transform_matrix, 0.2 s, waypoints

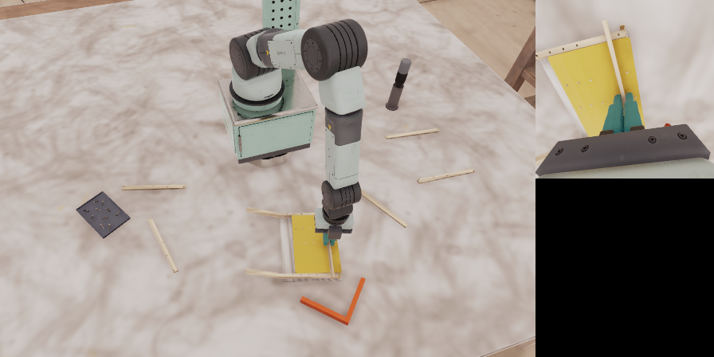R 428 48 46, 0 0 -100, 31 95 -1, 8. Camera 901 -280 1010, -59 19 -78, 30 95 0
matrix: -0.950 0.312 -0.003 0.428 0.312 0.950 -0.005 0.048 0.001 -0.005 -1.000 0.046; gripper: 0.008

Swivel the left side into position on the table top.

matrix: -0.909 0.418 0.000 0.434 0.418 0.909 0.004 0.046 0.002 0.003 -1.000 0.045; gripper: 0.007
